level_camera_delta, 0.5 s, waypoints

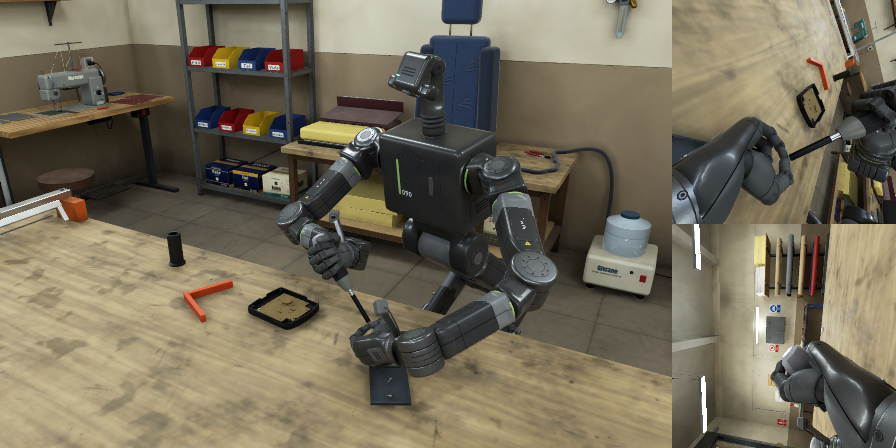R -13 479 1035, 26 -60 -76, -89 16 -43, 0, tips 35 65 102, 20 37 70, 5 35 70, -9 30 67, -21 29 65. L 65 666 1020, 9 12 99, 82 -57 0, 0, tips 18 -39 106, 20 -52 108, 6 -45 63, -10 -43 56, -22 -42 51. Base. Camera 734, -1 39 92, 100 2 0

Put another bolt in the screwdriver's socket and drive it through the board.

R501498497501500500500t498507495i501508484m500507485r499512483l499512481 L500499500500500500500t501493496i501505497m500501500r500500500l500500500 B500500500
